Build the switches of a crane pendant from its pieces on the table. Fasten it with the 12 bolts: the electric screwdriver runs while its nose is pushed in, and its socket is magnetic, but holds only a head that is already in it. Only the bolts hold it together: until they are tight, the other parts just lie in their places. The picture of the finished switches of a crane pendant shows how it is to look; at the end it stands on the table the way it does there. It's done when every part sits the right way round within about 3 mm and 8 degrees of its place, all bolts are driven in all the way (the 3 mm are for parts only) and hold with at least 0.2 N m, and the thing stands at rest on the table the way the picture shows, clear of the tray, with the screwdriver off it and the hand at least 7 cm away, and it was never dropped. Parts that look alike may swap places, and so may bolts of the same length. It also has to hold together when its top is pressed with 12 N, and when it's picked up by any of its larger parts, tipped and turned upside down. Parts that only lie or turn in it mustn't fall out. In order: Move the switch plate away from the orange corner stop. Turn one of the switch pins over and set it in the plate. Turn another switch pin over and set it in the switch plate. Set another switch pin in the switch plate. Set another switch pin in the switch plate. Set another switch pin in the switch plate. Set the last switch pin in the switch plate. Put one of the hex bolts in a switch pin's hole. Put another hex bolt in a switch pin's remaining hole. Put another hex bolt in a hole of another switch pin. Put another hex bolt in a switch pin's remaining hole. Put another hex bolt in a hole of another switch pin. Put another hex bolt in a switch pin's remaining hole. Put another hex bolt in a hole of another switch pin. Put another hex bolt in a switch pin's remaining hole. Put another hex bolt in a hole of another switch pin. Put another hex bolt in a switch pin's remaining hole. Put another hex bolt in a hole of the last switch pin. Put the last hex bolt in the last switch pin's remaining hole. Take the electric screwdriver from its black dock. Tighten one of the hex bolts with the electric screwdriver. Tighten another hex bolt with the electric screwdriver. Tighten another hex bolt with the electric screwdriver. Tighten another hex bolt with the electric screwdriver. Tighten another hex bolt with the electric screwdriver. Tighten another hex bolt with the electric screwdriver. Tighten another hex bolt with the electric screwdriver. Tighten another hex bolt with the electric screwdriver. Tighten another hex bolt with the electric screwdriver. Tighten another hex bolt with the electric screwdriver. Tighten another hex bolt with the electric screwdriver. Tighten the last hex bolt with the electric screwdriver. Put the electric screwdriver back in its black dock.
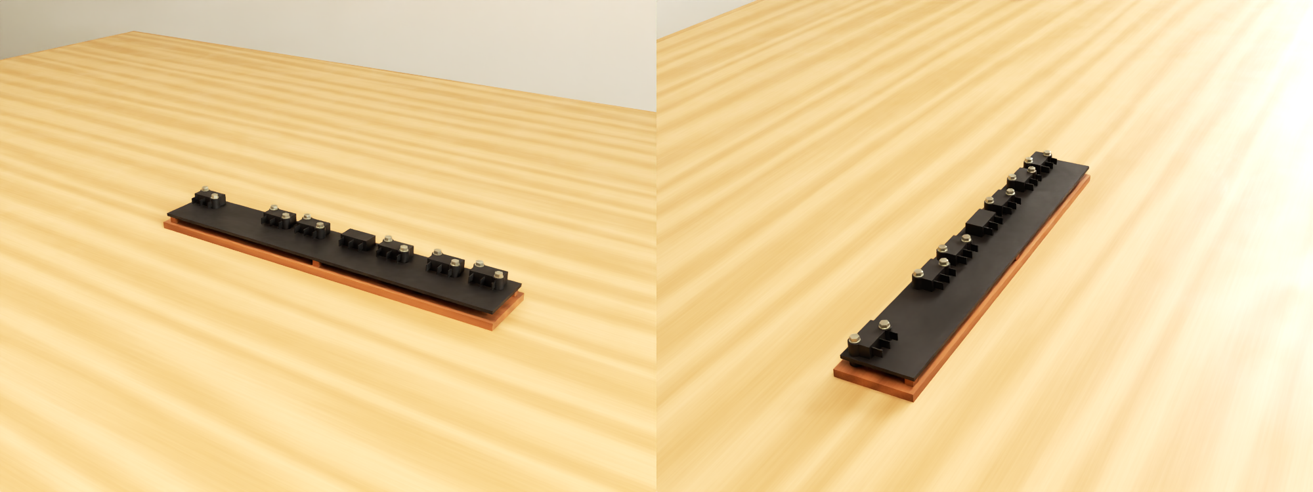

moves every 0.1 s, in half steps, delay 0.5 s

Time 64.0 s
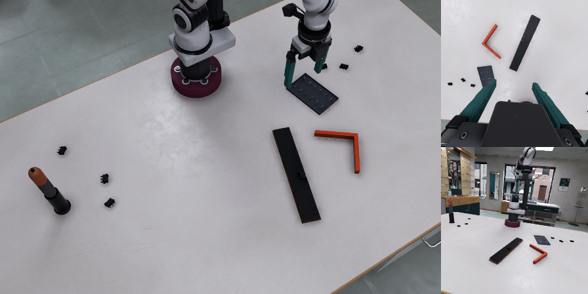C559 R546716429499600504411501454080

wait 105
R500494500
R500486500
R501486487500504500500
R504496472500510500492
R504524464500514500500
R505556466500514500500
R504580472500510500500
R501594477498508500500
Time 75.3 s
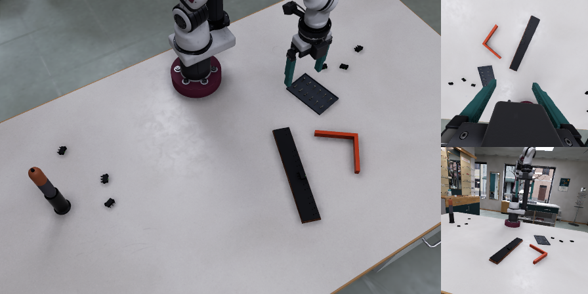C559 R546714428499600504411501454080

R502600479498508498500
R504600479498508498500
R504598481498508498500
R502600483498506498500
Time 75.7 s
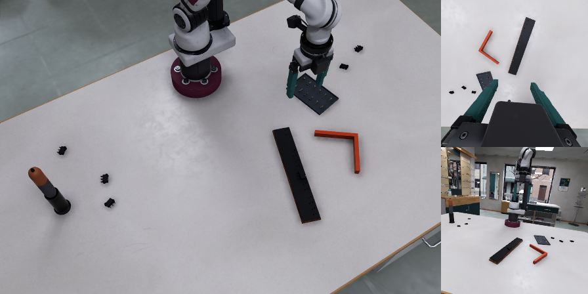C559 R547724421499600505407501463072

R500600484500506498500
R500602482500508500500
R504600479498508500500
R505598478498508498500
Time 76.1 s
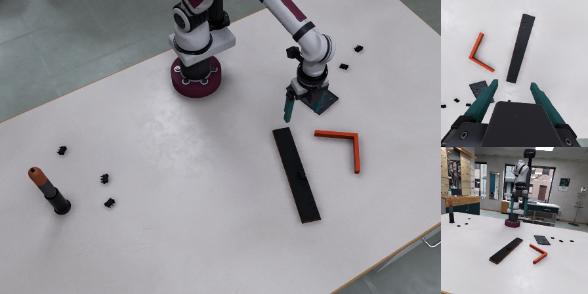C559 R548745417499600504405501468072

R505588474498508498500
R506576472498510498500
R506560472498510498500
R505544474498508498500
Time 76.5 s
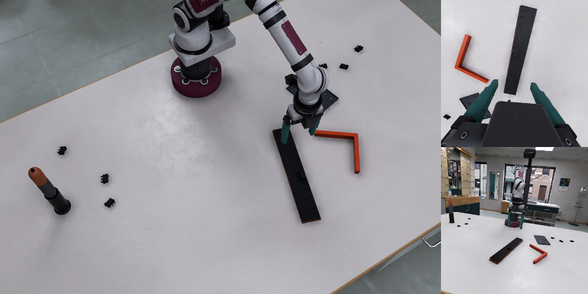C559 R548766413499600505404500473072

R504530483498506498500
R502520489
R501512496
hold
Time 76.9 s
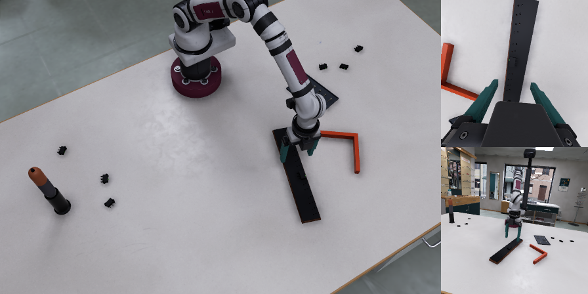C559 R549783408499600504402500480072

hold
R500500500500502500500
hold
R500500500500500500500
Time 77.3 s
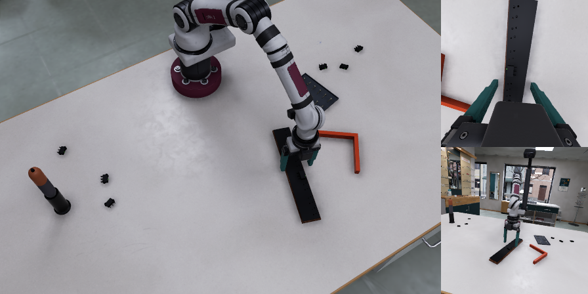C559 R550788405500600504402500483072

hold
hold
hold
hold
hold
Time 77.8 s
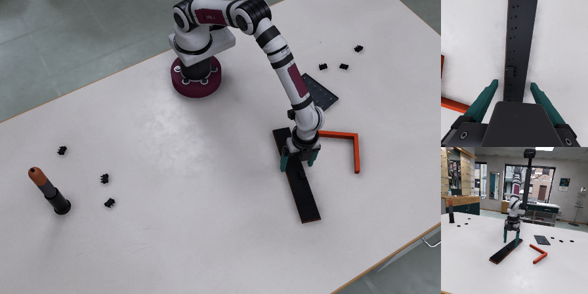C559 R550788405500600504401500483072

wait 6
R500502500
R500510500
R498518500
R498522500
R500522500
R500518500
R500514500
R500510502
R500506500
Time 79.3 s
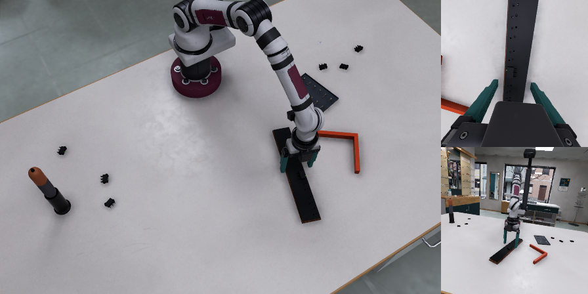C559 R550790405500600504401500483072

R500502500
hold
R500500500500500500495
R500500500
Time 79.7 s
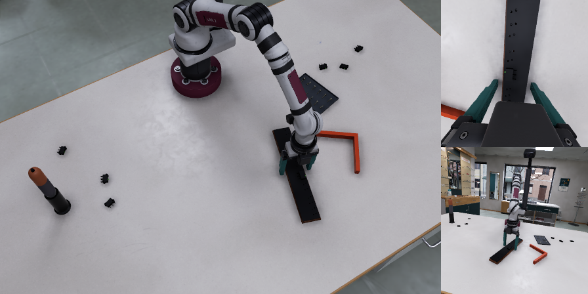C559 R550794405500600504401500483072

hold
R500500500500500500495
hold
R500500500500500500495
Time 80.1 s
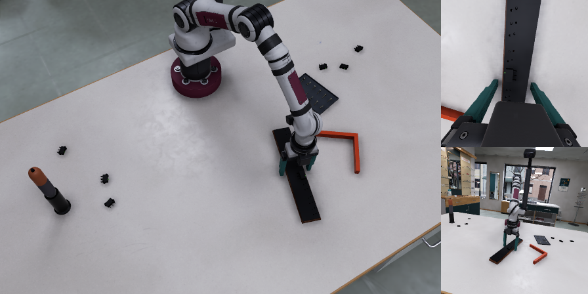C559 R550794405500600504401500483072

hold
R500500500500500500495
hold
R500500500500500500495
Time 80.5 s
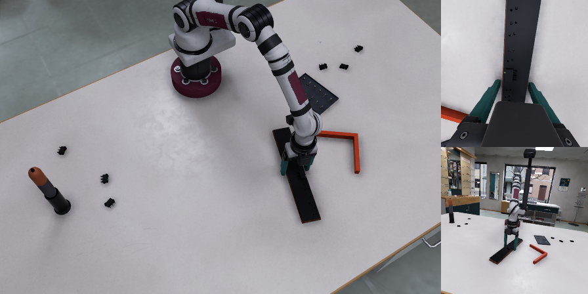C559 R550794405500600504401500483062

hold
hold
hold
hold
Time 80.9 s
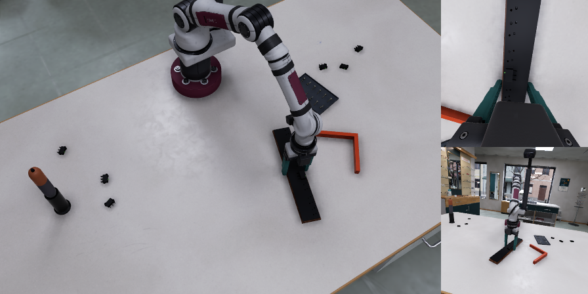C559 R550794405500600504401500483055

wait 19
R500496500
R500492502
R495488507
R489484517
R483484526
R481488533
R480492537
R476496542
R476500542
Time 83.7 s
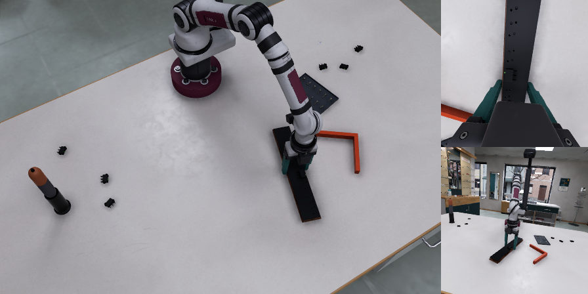C559 R549793406500600503401501483055

R481504535
R484508528
R485512524
R489512517
